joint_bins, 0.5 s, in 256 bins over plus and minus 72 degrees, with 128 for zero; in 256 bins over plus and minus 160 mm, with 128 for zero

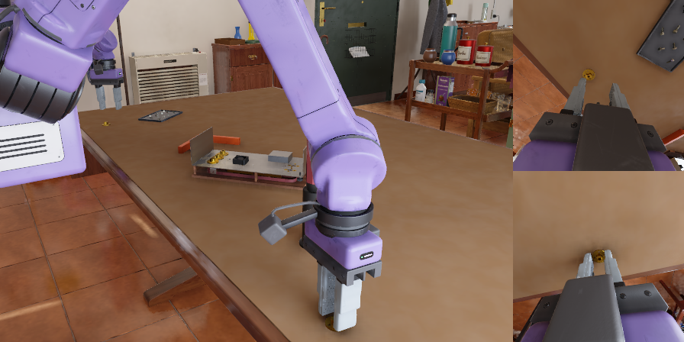R joints 151 29 -36 114 -1 -30 -23, 346 -508 780, 0 0 -100, -10 -99 0, 24. L joints 145 49 -34 68 5 -66 20, 379 698 826, 0 -2 -100, 78 -62 1, 46. Torso joints 657. Base. Camera 10 -875 1155, 48 80 -35, 85 -52 -2

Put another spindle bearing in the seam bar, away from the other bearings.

128 128 128 128 128 128 128 65 119 134 133 117 131 124 131 124 128 128 128 128
